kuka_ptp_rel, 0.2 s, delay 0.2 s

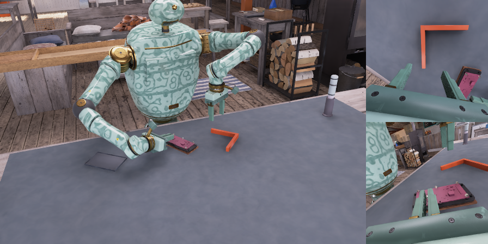R joints 64 53 -71 83 -60 92 -132, 455 -171 809, -33 91 -23, 94 34 0, 6. L joints 117 20 -107 103 -107 89 73, 485 53 864, -1 0 -100, 34 -94 0, 68. Torso joints 207. Base. Camera 1531 -666 1503, -78 41 -47, 48 87 -5

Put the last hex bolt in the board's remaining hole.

R: PTP_REL {A1 0.32, A2 -0.50, A3 -0.02, A4 -0.68, A5 -0.16, A6 0.32, A7 -0.01}
R: GRIP(3.1)
L: GRIP(68.2)
